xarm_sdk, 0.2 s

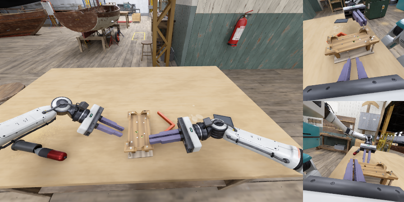R 359 -13 874, -9 99 -11, 100 9 2, 6. L 441 140 804, -7 -76 -65, -100 9 0, 20. Base. Camera 153 -3 1274, 73 -2 -68, -3 -100 0
right.set_servo_cartesian([358.9, -12.9, 874.4, 171.0, -83.9, 104.2])
right.set_gripper_position(40)
left.set_servo_cartesian([441.1, 140.3, 803.9, 180.0, -49.8, -95.0])
left.set_gripper_position(135)
base.move(0.0, 0.0, 0.0)

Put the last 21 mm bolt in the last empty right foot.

right.set_servo_cartesian([358.9, -12.9, 871.5, 171.9, -83.7, 103.3])
right.set_gripper_position(0)
left.set_servo_cartesian([441.1, 140.4, 804.2, 180.0, -49.8, -95.0])
